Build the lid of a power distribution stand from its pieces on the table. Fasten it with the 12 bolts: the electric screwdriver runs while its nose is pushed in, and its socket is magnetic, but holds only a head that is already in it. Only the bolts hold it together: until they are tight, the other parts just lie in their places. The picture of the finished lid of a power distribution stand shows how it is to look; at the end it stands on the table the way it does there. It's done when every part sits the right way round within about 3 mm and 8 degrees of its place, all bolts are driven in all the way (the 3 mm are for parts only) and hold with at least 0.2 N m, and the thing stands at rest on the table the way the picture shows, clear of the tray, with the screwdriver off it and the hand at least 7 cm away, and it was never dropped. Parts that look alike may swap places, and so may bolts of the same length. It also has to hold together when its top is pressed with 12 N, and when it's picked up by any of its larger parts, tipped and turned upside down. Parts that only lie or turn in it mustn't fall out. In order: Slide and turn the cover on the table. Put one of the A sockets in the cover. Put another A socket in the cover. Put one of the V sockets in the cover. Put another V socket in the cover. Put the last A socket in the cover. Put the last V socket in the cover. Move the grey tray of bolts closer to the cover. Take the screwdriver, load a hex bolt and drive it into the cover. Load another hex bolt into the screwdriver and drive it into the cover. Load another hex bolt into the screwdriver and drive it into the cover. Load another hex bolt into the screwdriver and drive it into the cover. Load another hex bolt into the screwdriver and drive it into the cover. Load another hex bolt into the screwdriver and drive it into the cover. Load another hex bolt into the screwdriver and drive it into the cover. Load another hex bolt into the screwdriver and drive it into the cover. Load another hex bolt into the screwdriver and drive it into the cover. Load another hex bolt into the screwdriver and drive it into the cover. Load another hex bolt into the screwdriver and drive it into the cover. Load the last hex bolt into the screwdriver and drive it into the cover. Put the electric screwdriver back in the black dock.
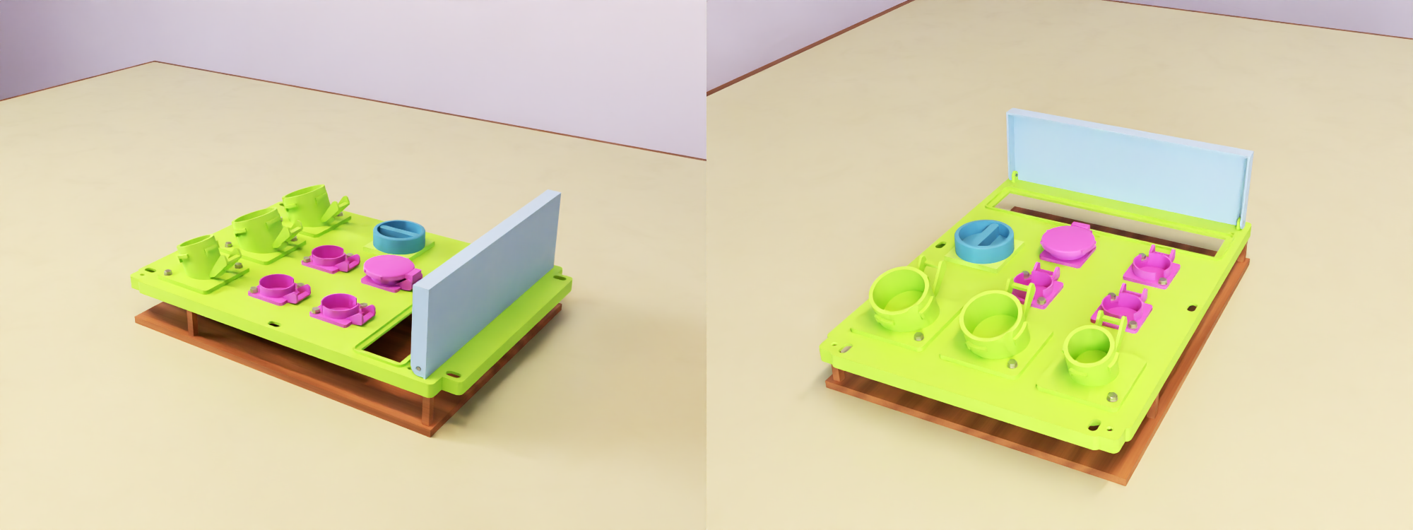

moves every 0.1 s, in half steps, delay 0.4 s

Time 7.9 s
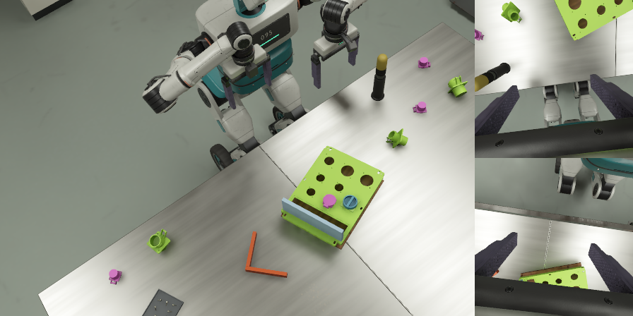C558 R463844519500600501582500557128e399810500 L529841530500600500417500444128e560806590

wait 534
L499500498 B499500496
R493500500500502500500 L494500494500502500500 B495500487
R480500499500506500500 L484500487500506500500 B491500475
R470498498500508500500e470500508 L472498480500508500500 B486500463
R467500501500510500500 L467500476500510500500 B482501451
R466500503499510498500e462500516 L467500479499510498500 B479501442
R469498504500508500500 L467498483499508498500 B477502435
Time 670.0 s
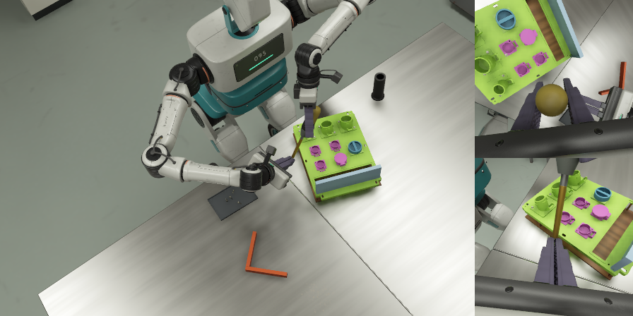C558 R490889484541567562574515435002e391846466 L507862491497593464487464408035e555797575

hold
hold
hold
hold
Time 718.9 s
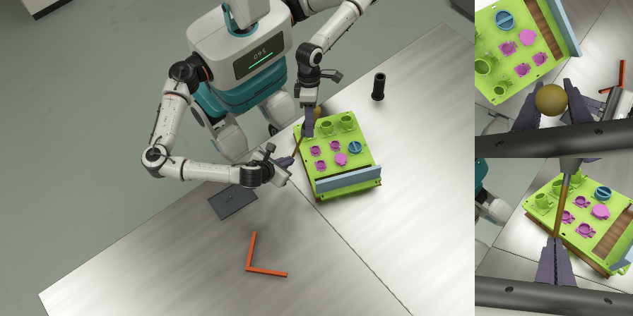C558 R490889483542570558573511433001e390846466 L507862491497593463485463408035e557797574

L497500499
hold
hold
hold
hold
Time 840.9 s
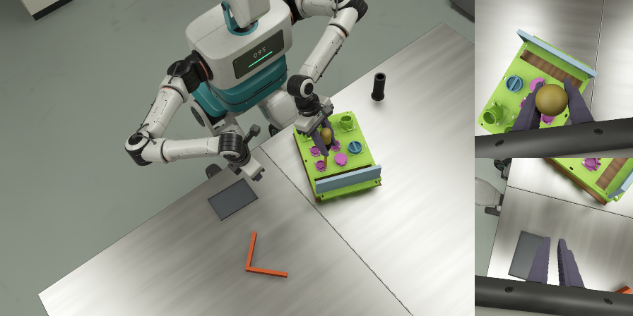C558 R463874463516597518565503424014e382831469 L521872480529592475436500423035e543798558

hold
hold
hold
hold
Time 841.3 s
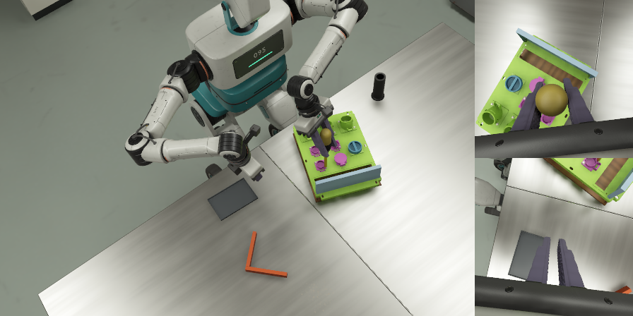C558 R463874463516597518565503424014e382831469 L521873480529592475436500423035e543798558

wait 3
L500502500
L500508500
L500512500
L500516500
L500516500
hold
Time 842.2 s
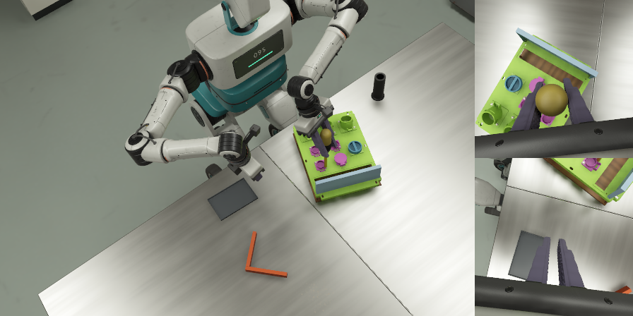C558 R463874463516597518565503424014e382831469 L521873480529593475436500423035e543798558

L501512502
L502510503
L502512503
L499512503
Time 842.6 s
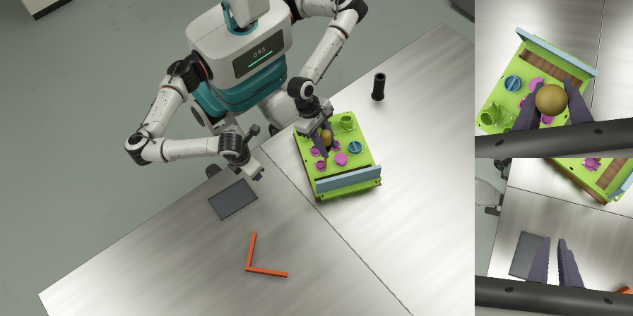C558 R463874463516597518565503424014e382831469 L521874480529592475436500423035e543799558

L497512502
L496512501
L497512499
L499512498
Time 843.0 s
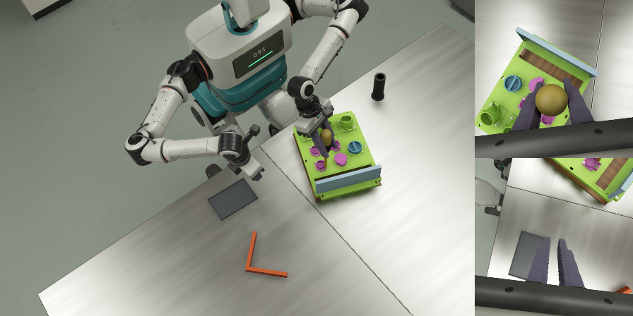C558 R463874463516597518565503424014e382831469 L521874480529592475436499423035e543799558

L501512497
L502512499
hold
L501512502
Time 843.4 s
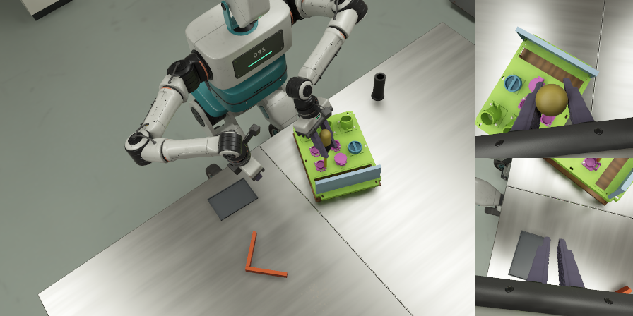C558 R463874463516597518565503424014e382831469 L521874480530592475436500423035e543799558

hold
hold
L500512500
hold
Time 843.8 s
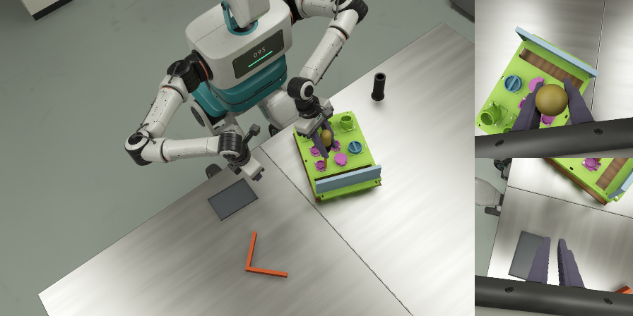C558 R463874463516597518565503424014e382831469 L521874480529592476436500423035e543799557

hold
hold
hold
hold
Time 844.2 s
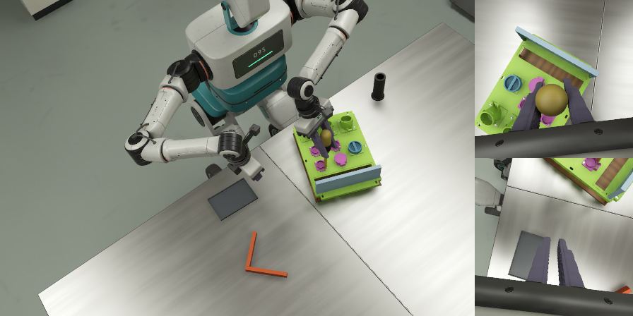C558 R463874463516597518565503424014e382831469 L521874480529592475436500423035e543799558

hold
L500512500
hold
hold
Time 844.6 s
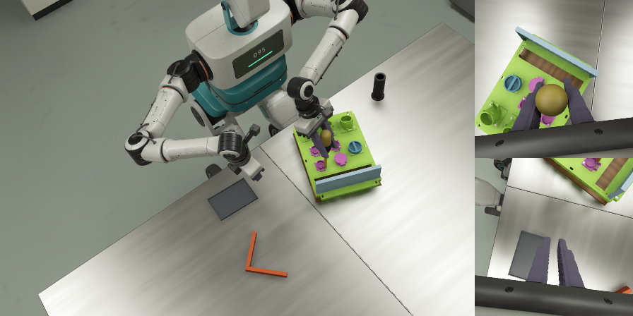C558 R463874463516597518565503424014e382831469 L521875480529592475436500423035e543799558

L501512502
hold
L500512500
hold
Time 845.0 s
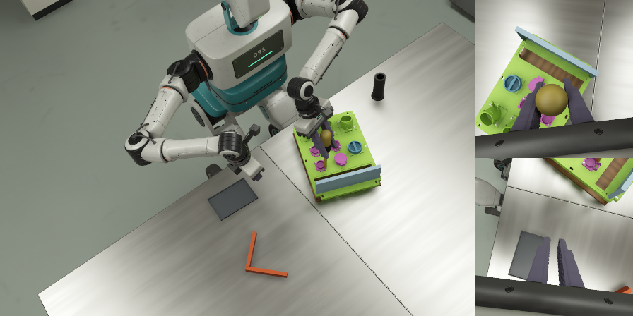C558 R463874463516597518565503424014e382831469 L521875480529592475436500423035e543799557

hold
hold
L500512500
hold
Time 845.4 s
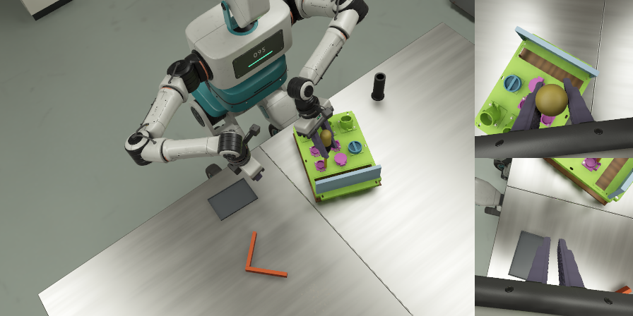C558 R463874463516597518565503424014e382831469 L521875480529592475436500423035e543799558

hold
hold
hold
hold
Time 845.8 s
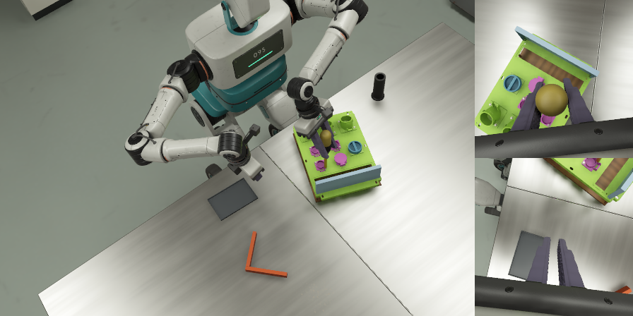C558 R463874463516597518565503424014e382831469 L521875480529592475436500423035e543799557

hold
L500512500
hold
hold
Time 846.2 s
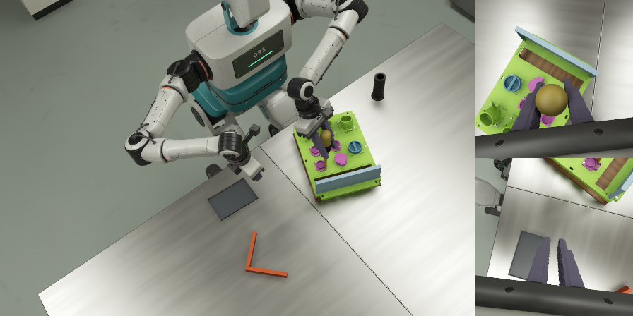C558 R463874463516597518565503424014e382831469 L521875480529592475436500423035e543799557

hold
hold
hold
hold
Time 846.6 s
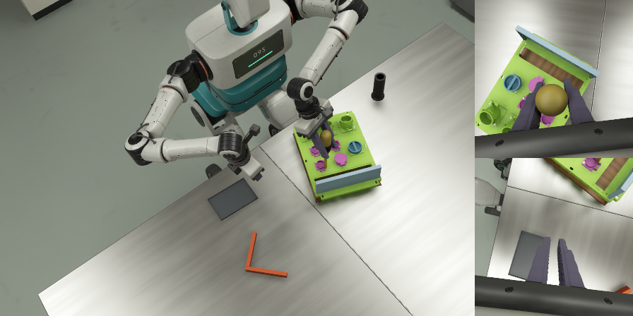C558 R463874463516597518565503424014e382831469 L521875480529592476437500423035e543799557

hold
L500510500
L501504502500496500500
L501498502500492500500
L499498503
L498498501500496500500
L498494501
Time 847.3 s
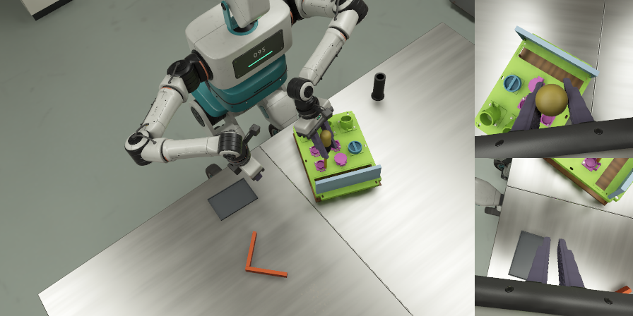C558 R463874463516597518565503424014e382831469 L521875480529592475436500423035e543799557

L500492500
L500490500
L500492500500500500500
hold
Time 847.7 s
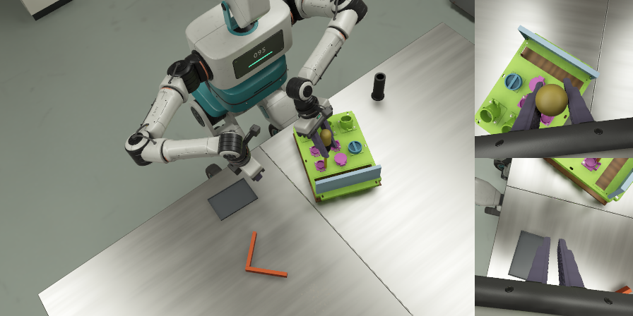C558 R463874463516597518565503424014e382831469 L522874480530592476439500421035e542799557

hold
hold
hold
hold
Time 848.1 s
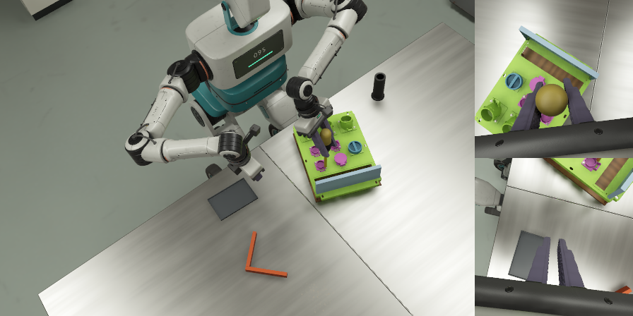C558 R463874463516597518565503424014e382831469 L522873480530592477440500420035e542798557

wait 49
L499486503
L503468505
L514460517501494502500
L526470535501488502500
R500500500 L543478558501482502500
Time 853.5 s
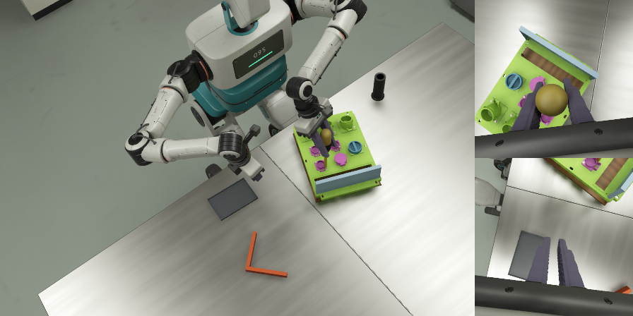C558 R463874463516597518565503424014e382831469 L522873480530592477440500420035e542798557

L558478576502476503500e542476563
L563480588502472503500
L563482590502472503500
L560482590504472502500
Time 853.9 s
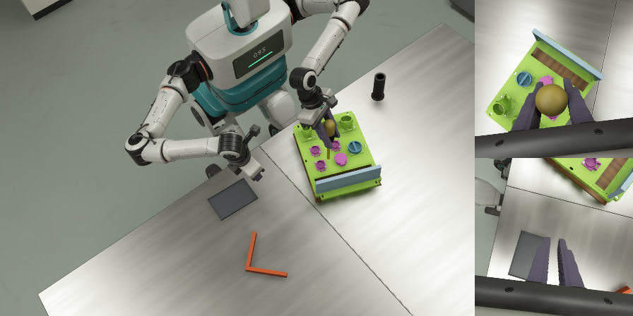C558 R463874463516597518565503424014e382831469 L525867484531593478443500418035e544796561

L561480587503470501500
L561480587503470501500e528492575
L561482591503472501500
L561482591502472499500
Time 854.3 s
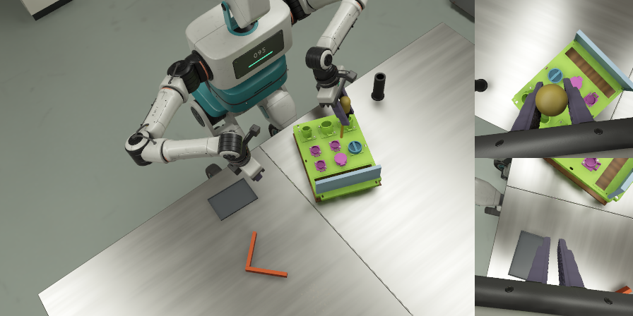C558 R463874463516597518565503424014e382831469 L538863502532593485460499408035e555791576

L560484590502470499500e522504577
L557484589503470498500
L554478591503472498500
L556476590501472497500
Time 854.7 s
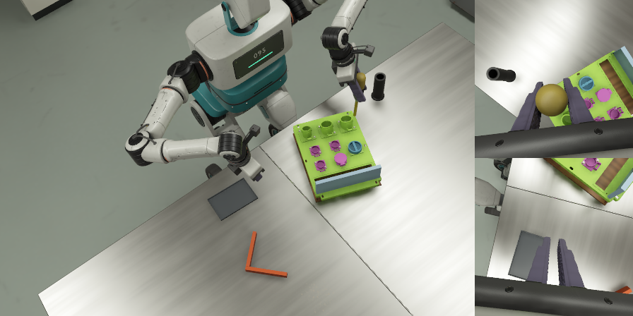C558 R463875463516597518565503424014e382831469 L553858524534594493483499401035e562790593

L557476589502472496500e510518575
L552480581502474496500
L540484567502478496500
L528498546502484496500
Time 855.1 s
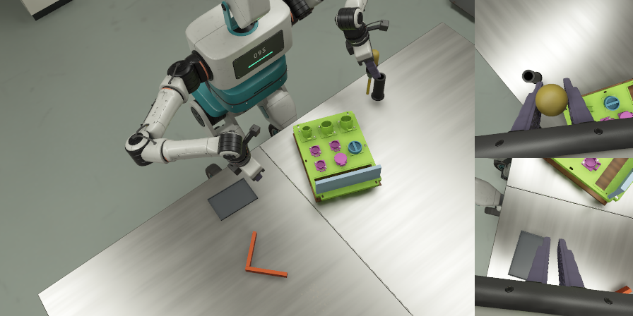C558 R463875463516597518565503424014e382831469 L566854544535594501504500400035e567793611

L514514522
L504516507502498499500
hold
hold
